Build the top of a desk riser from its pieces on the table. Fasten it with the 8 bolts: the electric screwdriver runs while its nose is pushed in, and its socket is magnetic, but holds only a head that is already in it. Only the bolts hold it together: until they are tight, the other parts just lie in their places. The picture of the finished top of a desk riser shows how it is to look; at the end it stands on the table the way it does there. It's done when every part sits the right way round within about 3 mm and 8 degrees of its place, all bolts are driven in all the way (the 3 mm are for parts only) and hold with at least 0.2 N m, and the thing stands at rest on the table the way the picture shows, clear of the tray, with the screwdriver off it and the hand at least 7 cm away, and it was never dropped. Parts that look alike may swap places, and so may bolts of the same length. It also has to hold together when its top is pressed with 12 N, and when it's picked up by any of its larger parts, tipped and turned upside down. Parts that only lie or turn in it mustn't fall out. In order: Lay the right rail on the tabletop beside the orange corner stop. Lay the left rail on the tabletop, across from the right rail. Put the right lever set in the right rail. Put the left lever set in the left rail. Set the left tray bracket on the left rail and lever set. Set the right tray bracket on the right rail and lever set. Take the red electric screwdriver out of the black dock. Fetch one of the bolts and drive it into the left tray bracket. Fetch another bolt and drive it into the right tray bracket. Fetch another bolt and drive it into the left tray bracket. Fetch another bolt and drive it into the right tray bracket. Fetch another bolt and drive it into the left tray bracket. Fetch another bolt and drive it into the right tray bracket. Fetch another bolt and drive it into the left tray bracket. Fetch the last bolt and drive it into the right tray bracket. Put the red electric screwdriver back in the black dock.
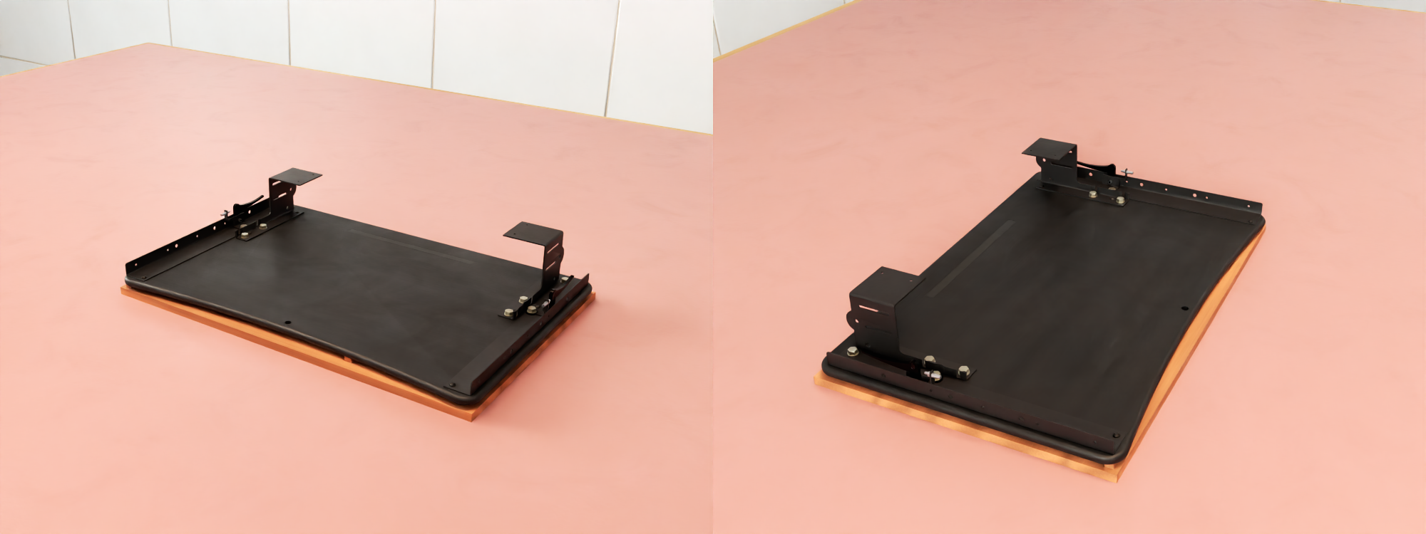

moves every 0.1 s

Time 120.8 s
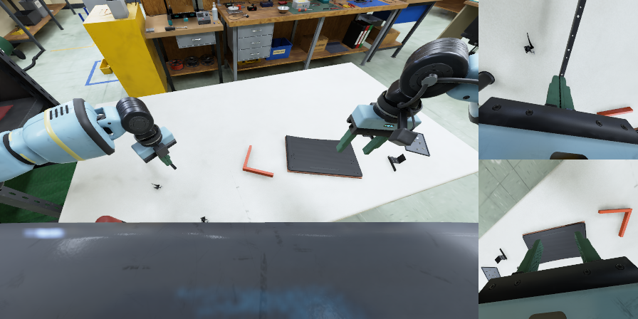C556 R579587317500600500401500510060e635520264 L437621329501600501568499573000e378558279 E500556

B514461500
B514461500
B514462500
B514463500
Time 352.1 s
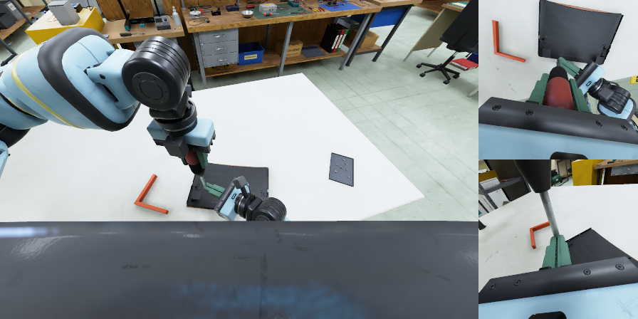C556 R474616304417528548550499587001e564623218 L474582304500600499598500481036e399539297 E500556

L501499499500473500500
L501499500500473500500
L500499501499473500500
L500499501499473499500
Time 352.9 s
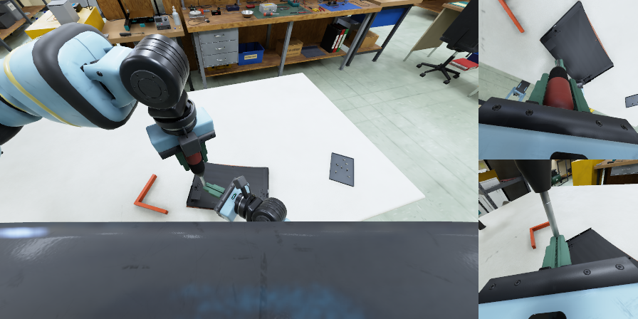C556 R474616303417528548550499587001e564623218 L474582304500600499585500552036e398537297 E500556

hold
L500500500500500500500
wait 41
R500500500500500500514
R500500500500500500506 L500498499
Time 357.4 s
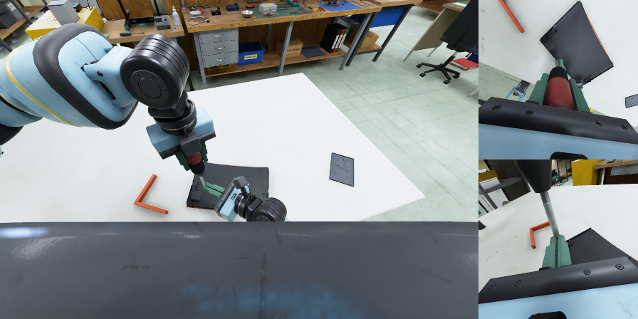C556 R474616303417528548550499587004e564623218 L474582304500600499585500552036e398537297 E500556

R500500500500500501505
hold
hold
R502500499 L500497500
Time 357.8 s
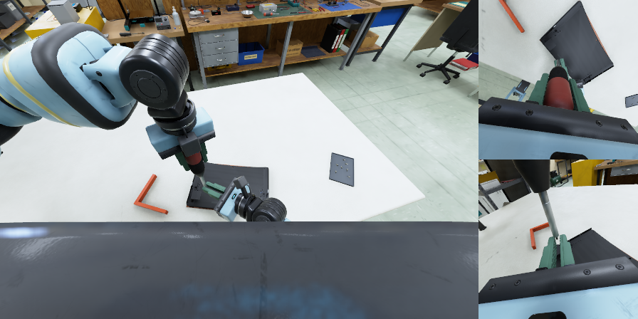C556 R474616303417527548550500587009e564623218 L474581303500600499585500552036e398537297 E500556

R504500498 L501496500
R506499497500499499500 L502494500
R508498498500498499500 L503495500500501500500
R509498502500494498500 L502497500
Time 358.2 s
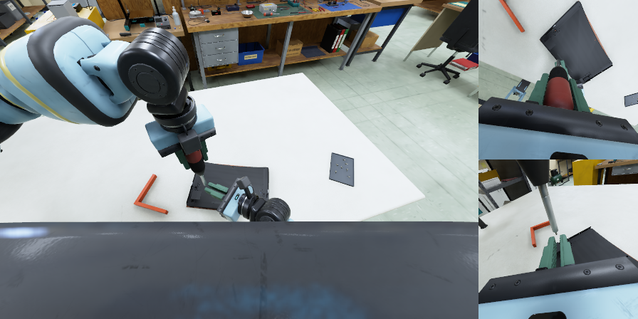C556 R476615302416528547549499587009e567623218 L475580303500600499585500552036e399536297 E500556

R508500508500489497500
R507502515500483495500
R507503520500479494500 L503499501500501500500
R507504524500477493500 L512502502500505500500
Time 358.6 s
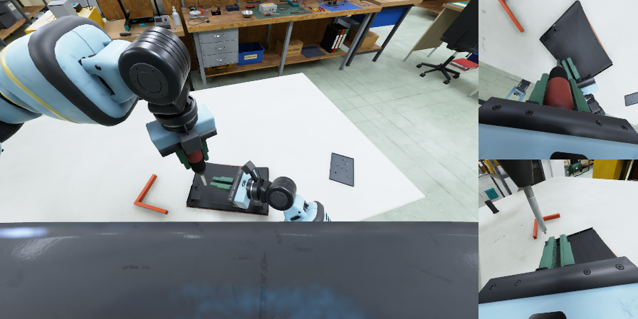C556 R480616308410534526527497596009e578621238 L476580304500600499586500551036e400536298 E500556

R508505525500475493500 L522506503500509500500
R509504525500475493500 L532512503500513500500
R509503525499475493500 L540517503500517500500
R509503526499475493500 L545519503500519500500
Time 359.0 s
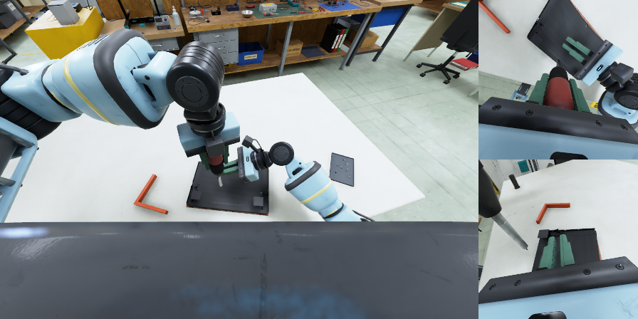C556 R484618319411544491488496599009e580611265 L489585305500600499594501533036e413539303 E500556

R509503526500476493500 L546519503500519499500e545508511
R509506524500479494500 L547519504501519499500
R508510519500483495500 L544519505501518500500
R506514513500487496500 L541518505500517500500
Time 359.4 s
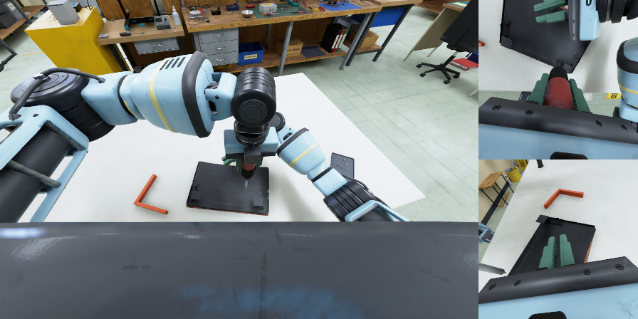C556 R487620329421550466460498591009e571597284 L507593306500600499600500509036e433543307 E500556

R503516508500492497500 L535514505500514499500
R501516503501496498500 L524509503500510499500
R501514501 L513504501501506500500
R500511500 L505501501
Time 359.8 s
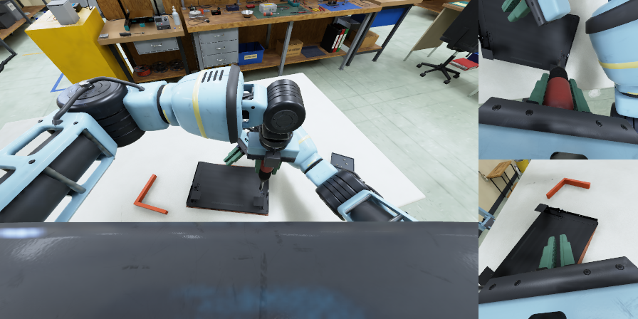C556 R489627332427553457450500586009e566594288 L521599308500600499599500489036e444546307 E500556

R500507500
L500499500
R500501500
hold
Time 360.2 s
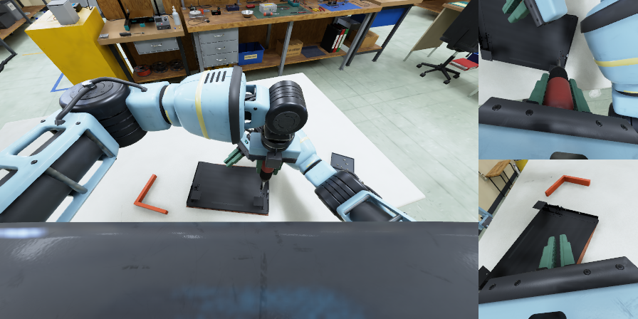C556 R489629332427553458450500586009e565594288 L521599308500600499599500489036e444546307 E500556

hold
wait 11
L500500501
L500503501
L500507500499500499500
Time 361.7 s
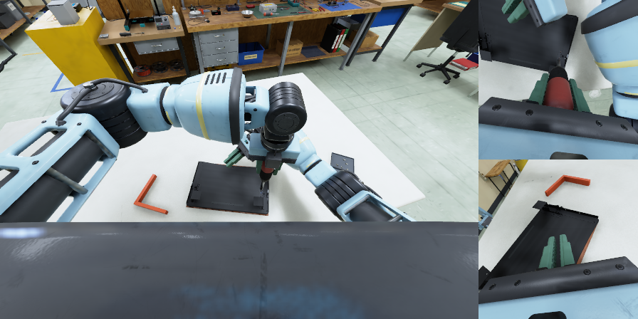C556 R489629332427553458450500587009e565594288 L521601308500600499599500489036e444546307 E500556

L500510500
L499513500500500500500e500504499
L500514500
L500513500
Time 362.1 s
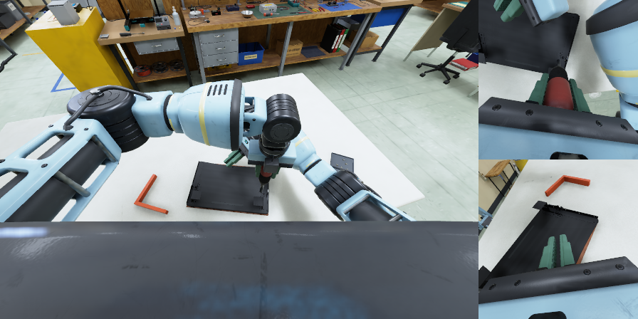C556 R489629332427553458450500587009e565594288 L521607309500600498599499489036e444549307 E500556

L500511500
L500506500
L500503499
hold
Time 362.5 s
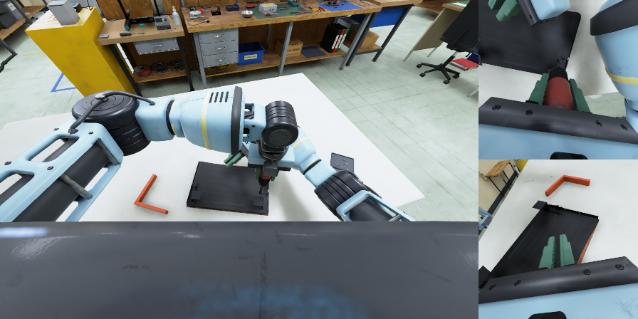C556 R489629332427553458450500587009e565594288 L521610308500600499599499489036e444552306 E500556

hold
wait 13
L501500498
L502501496
L502502495
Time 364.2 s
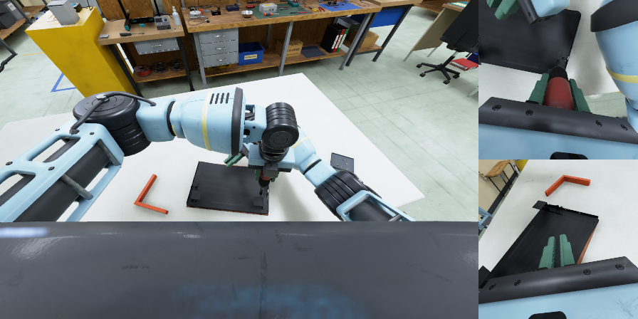C556 R489629332427553458450500587009e565594288 L521611308500600498599499489036e444552306 E500556

L502502496
L501502498
hold
L499501500
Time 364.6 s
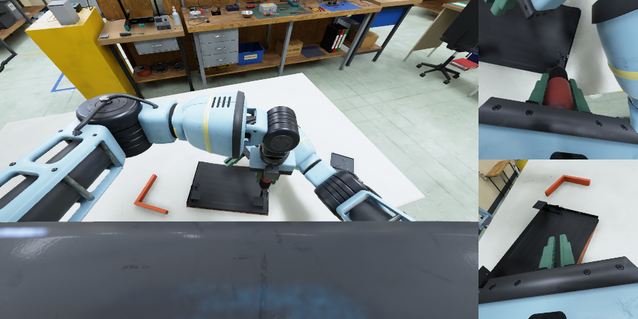C556 R489629332427553458450500587009e565594288 L522612307500600498599499489036e445553306 E500556

hold
hold
L500499500
L501500500
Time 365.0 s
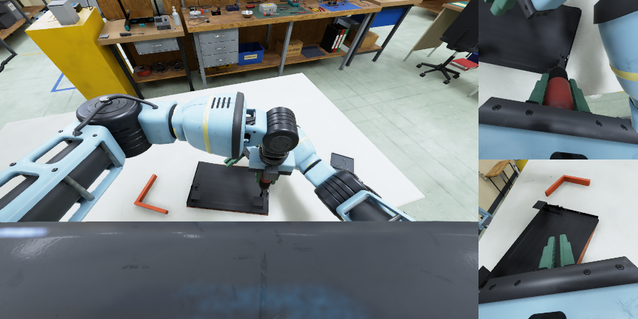C556 R489629332427553458450500587009e565594288 L522612307500600499599499489036e445553306 E500556

hold
hold
L499499500
L499500500
L500501499
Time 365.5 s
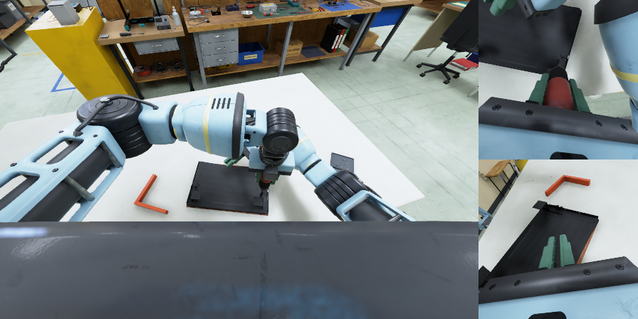C556 R489629332427553458450500587009e565594288 L522613307500600499599499489036e445553306 E500556

L501501499
L501501500
hold
L500500500
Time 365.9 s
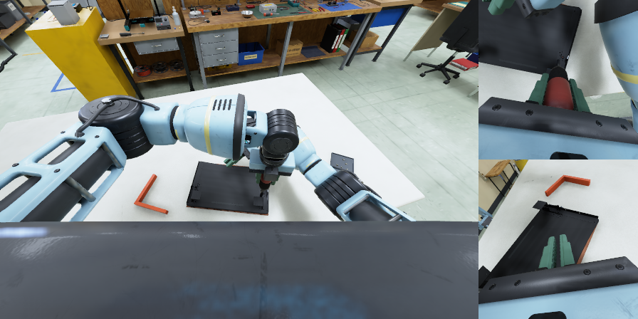C556 R489629332427553458450500587009e565594288 L522613307500600498599500489036e445554306 E500556

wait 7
R500501500 L500501500
R500503500 L500502500
R499507500 L500503500
R498511500 L500504500
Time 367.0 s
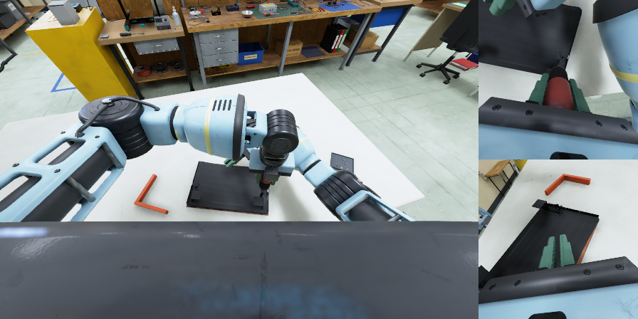C556 R489631332427553458450499587009e565594288 L522614307500600499599500489036e445554306 E500556

R497515499 L500504500
R496519499 L500504500
R496519499 L500504499
R497516499
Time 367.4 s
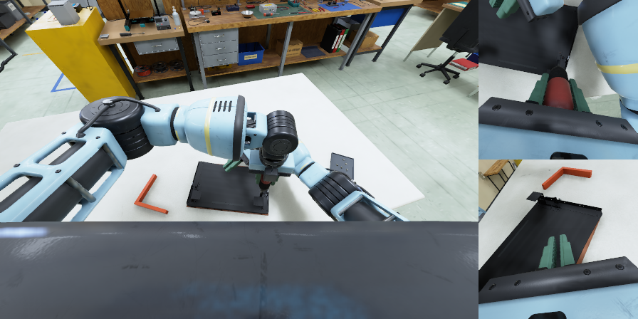C556 R487638332427553458450500587009e561594287 L522614307500600499599500489036e445554306 E500556

R497513499 L500504500
R498510499
R499507500
R500505500
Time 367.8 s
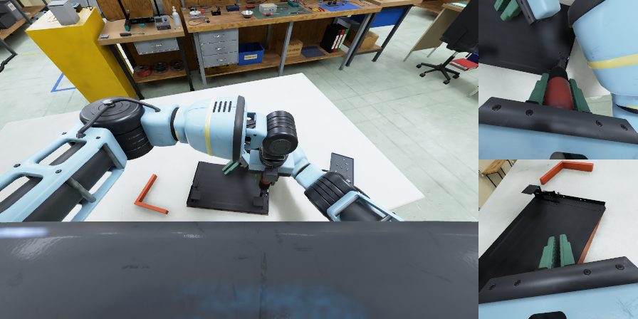C556 R486643331427553458450500587009e558594287 L522614307500600499599500489036e445554306 E500556

R500504500
R500505500
R500506500 L500504500
hold
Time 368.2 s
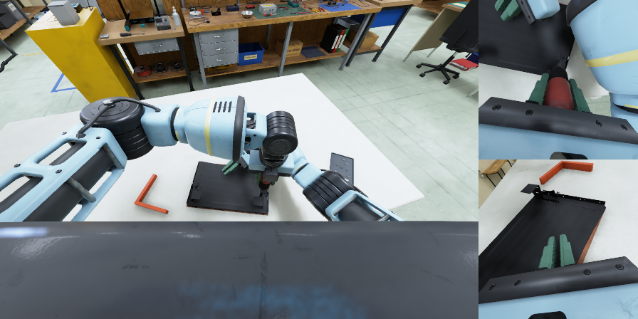C556 R486644332426552458450499586009e557594288 L522615307500600499599500489036e445554306 E500556

hold
hold
L500504500
hold
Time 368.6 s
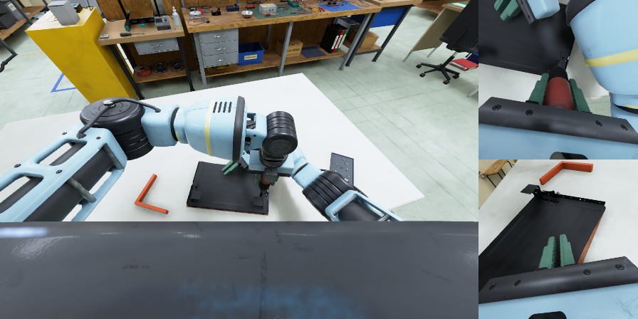C556 R486644331426552458450499586009e557594288 L522615307500600499599500489036e445555306 E500556

hold
hold
hold
hold
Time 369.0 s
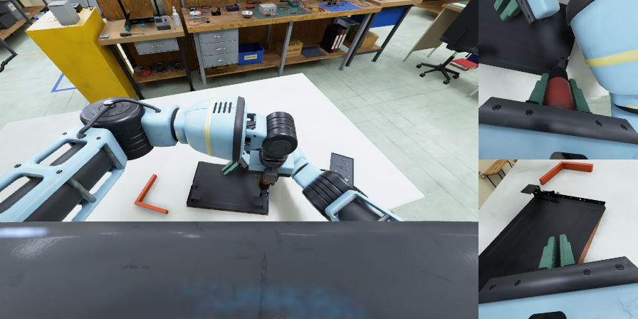C556 R486644331426552458450499586009e557594288 L522615307500600499599500489036e445555306 E500556

hold
hold
hold
hold
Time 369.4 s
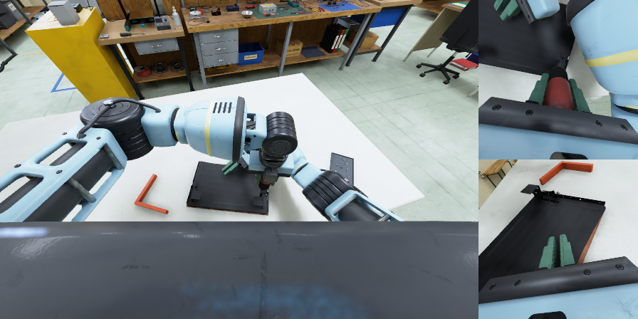C556 R486644331426552458450499586009e557594288 L522615307500600499599500489036e445555306 E500556

hold
hold
L500504500
hold
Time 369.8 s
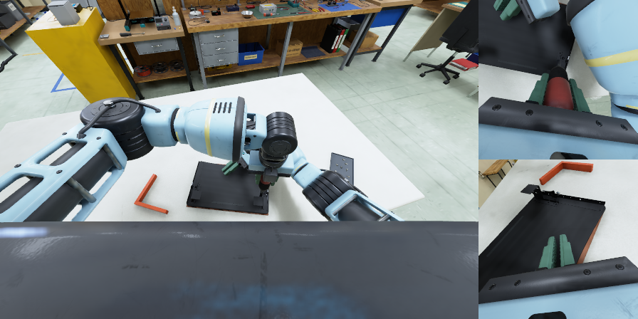C556 R486644331426552458450499586009e557594288 L522615307500600499599500489036e445555306 E500556

hold
hold
hold
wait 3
L500503501
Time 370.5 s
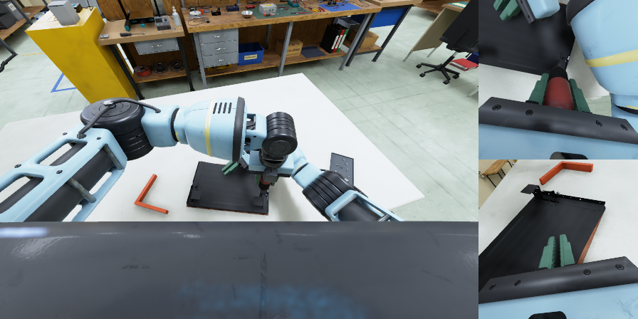C556 R486644331426552458450499586009e557594288 L522615307500600499599500489036e445555306 E500556

R502507499 L500501501
R502508499 L500499501
R501509499 L500498501
L500496501
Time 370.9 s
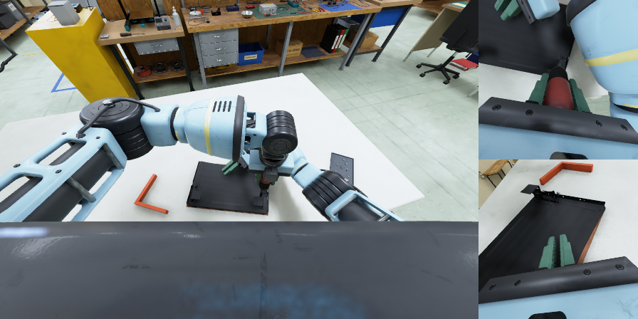C556 R486644332426552458450499586009e557593288 L522614307500600499599500489036e445554306 E500556

R502510499 L500493501
L500487501
R502510498 L500479501
L500474501e500483503
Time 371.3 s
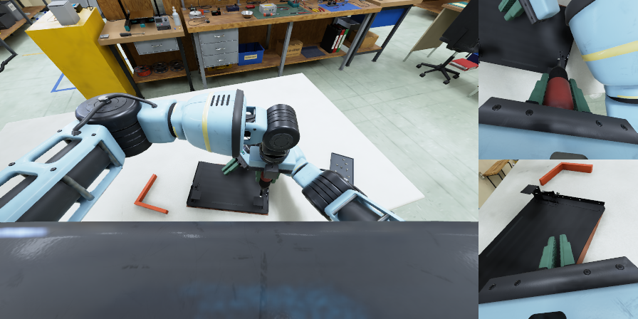C556 R486644332426551458450499587008e557593288 L522609307500600499599499489036e445552307 E500556

R502509498 L499469500
R502507498 L498464500
R502503498 L499457501
R503495499 L500456501
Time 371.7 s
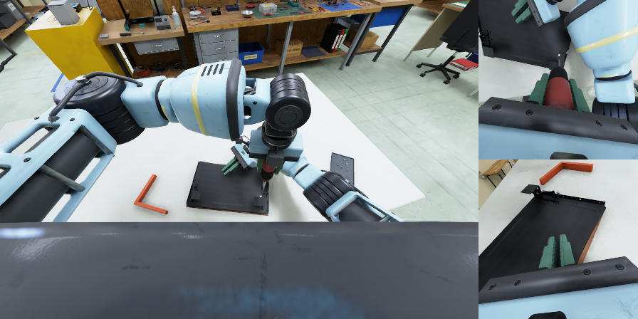C556 R486643331426552458450499586008e558594287 L521596306500600499599499489036e444543307 E500556

R505482501 L500464499
R506472503 L500476498
R506474503 L500488499
R504481503
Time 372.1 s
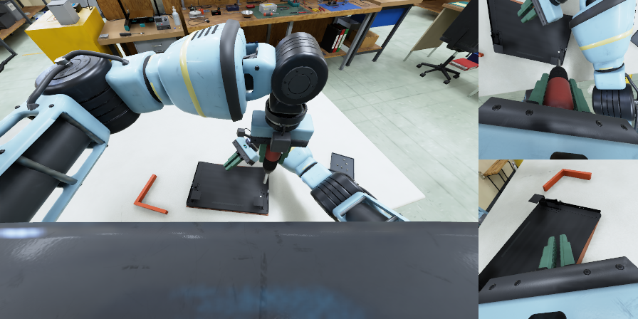C556 R488635332427553458450499587009e563595287 L521582306500600499599499489036e445537307 E500556

R502491502
Re503497502
hold
hold
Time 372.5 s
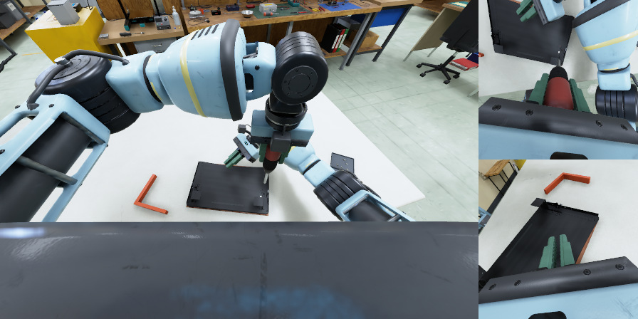C556 R489631332427553458450499587009e565594288 L521582306500600499599499489036e445537307 E500556

hold
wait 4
R501500500
R506501500500501499500 L497497502
R513501501500502497500 L492494505
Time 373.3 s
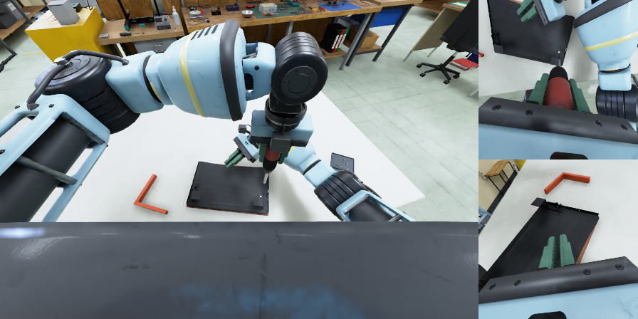C556 R489631332427553458450500587009e566594287 L521582306500600499599499489036e444537307 E500556

R524501502501503495500 L484491510e485493500
R533501503502503493500 L477488514
R543503504503504490500 L471484517
R549504504503505489500 L468482520
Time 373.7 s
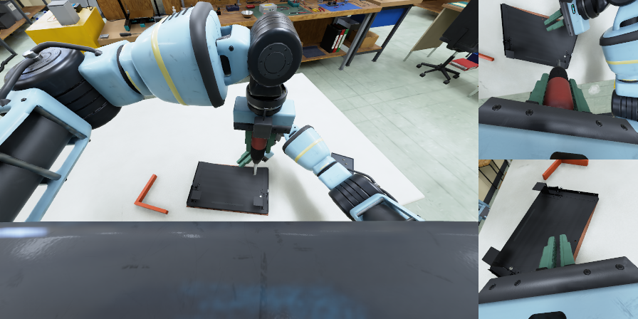C556 R504632334431563464455502589009e577595285 L511577313501600499599499489036e435535307 E500556

R551502505502505489500 L470483519
R551502505502505489500 L475486516
R551502506503505489500 L482490511
R552502506503505489500 L489494507
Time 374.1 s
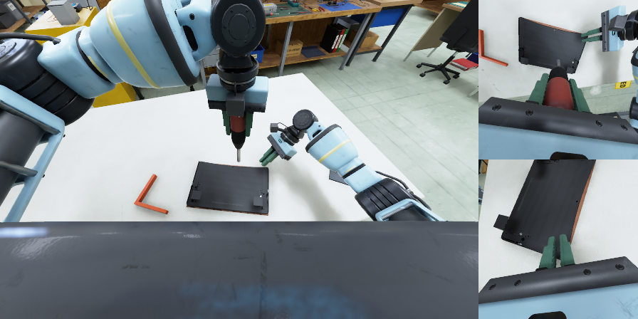C556 R527633336440575472463505593009e592593282 L500571320501600499599499489036e426533306 E500556

R553501506503505489500 L495497504
R552501505503505489500e530489492
R552501504503505489500
R553502503503505489500
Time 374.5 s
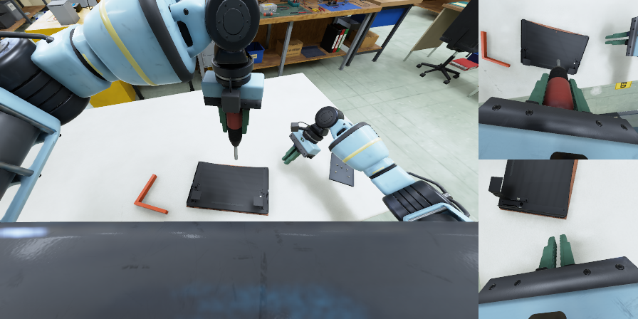C556 R547634338450584479471506595009e605589278 L499571321500600499599499489036e425532306 E500556

R553502503503506489500
R552501503503506489500
R553500504502505489500
R553500505502505489500
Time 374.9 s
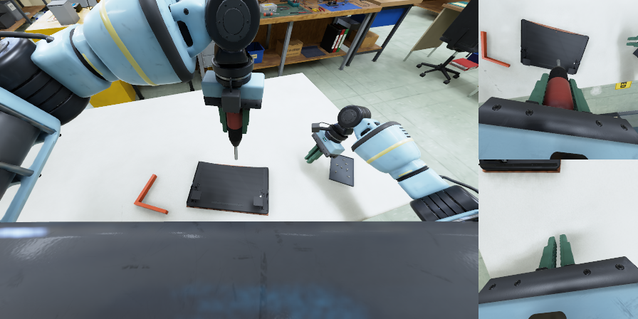C556 R574634340466593488481506598009e615584273 L499570321500600499599499489036e425532306 E500556

R553500505503505488500
R553500505503505488500
R553500505503505489500e516486493
R552500504503505489500
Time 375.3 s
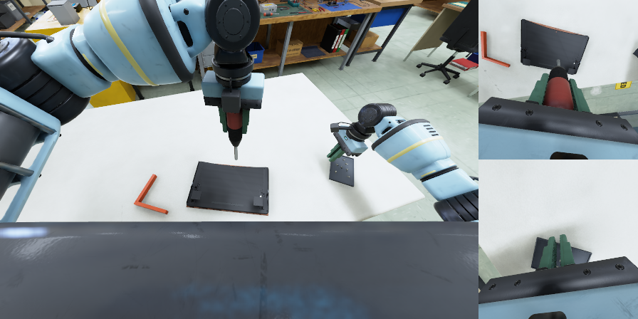C556 R594634342480598493489505599009e622579270 L499570321500600499599499489036e425532306 E500556

R551501504503505489500
R548503504503505490500
R540507504503504491500
R529510504502503493500
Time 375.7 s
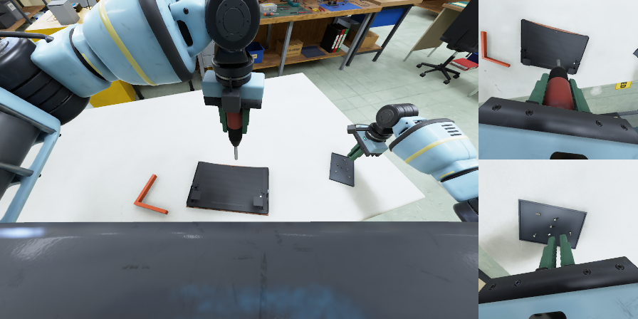C556 R618635344496600499498501600009e626576268 L499570321500600499599499489036e425532306 E500556

R518513502501502496500
R508513501501501498500
R502511500
R500507500
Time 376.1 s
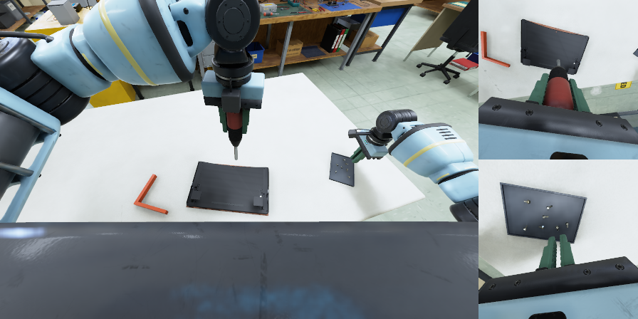C556 R623641344500600500500500600009e625577268 L499570321500600499599499489036e425532306 E500556

R499504500
hold
hold
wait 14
R500501500
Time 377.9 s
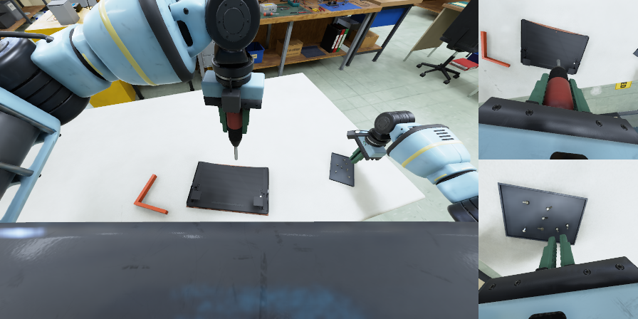C556 R623642345500600500500500600009e624577268 L499570321500600499599499489036e425532306 E500556

R500503500
R500506500
R500510500
R500512500
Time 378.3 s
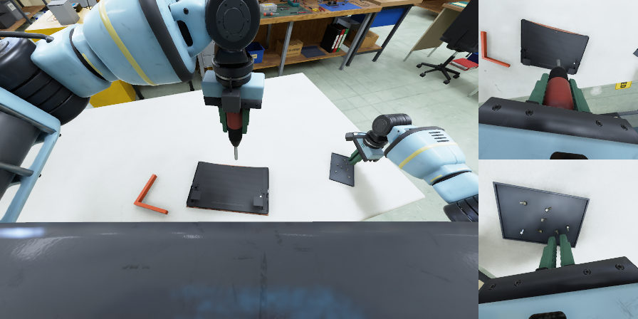C556 R623645345500600500500500600009e624578268 L499570321500600499599499489036e425532306 E500556

R499510500
R499508500
R499505500
R500502500
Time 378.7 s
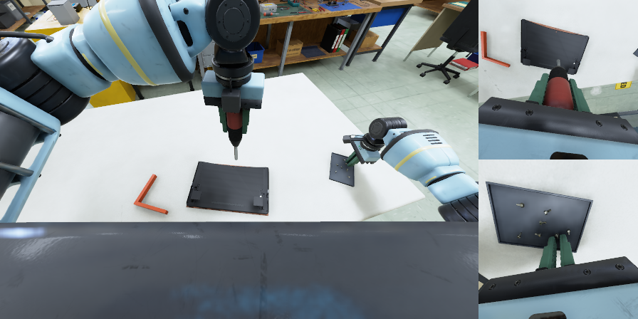C556 R623648345500600500500500600009e622580269 L499570321500600499599499489036e425532306 E500556

hold
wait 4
R500501500
R500503499
R500503499500500500503
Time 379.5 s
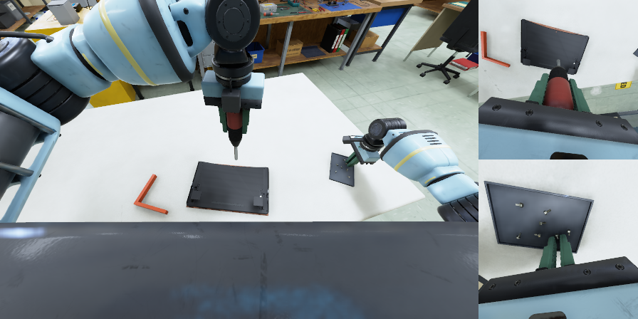C556 R623649345500600500500500600009e622580269 L499570321500600499599499489036e425532306 E500556

R500502500500500500503
R500502500500500500496
hold
hold
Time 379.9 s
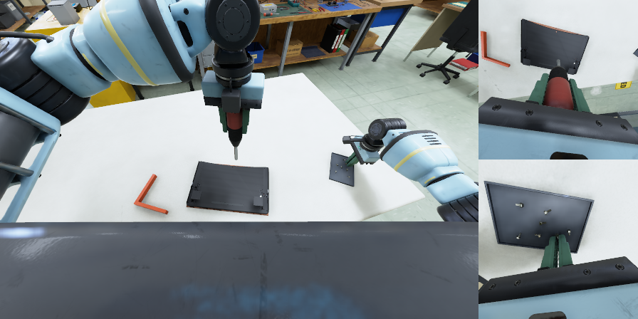C556 R623649345500600500500500600005e622580269 L499570321500600499599499489036e425532306 E500556

hold
R500502500500500500495
hold
hold
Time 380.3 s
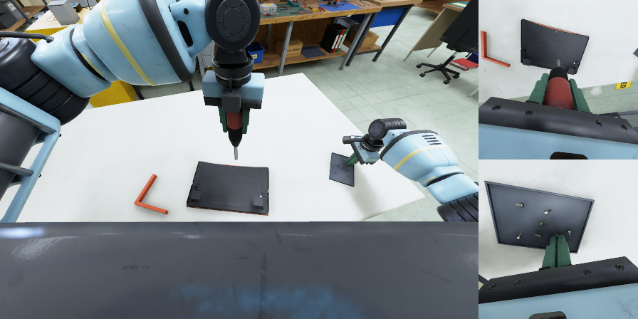C556 R623649345500600500500500600002e622580269 L499570321500600499599499489036e425532306 E500556

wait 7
R500501500
R500500500
R501496500
R501490500
R500483500
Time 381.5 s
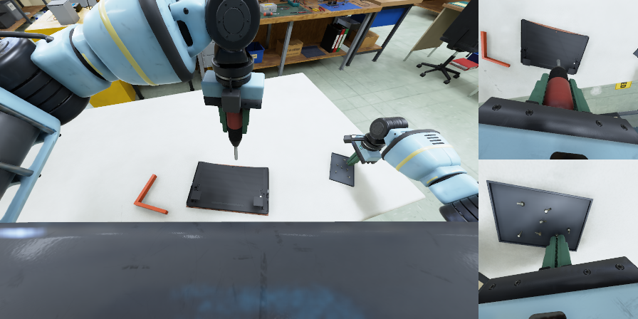C556 R623647344500600500500500600002e623579268 L499570321500600499599499489036e425532306 E500556

R500476500
R500472500e508487499
R500474500
R500479500
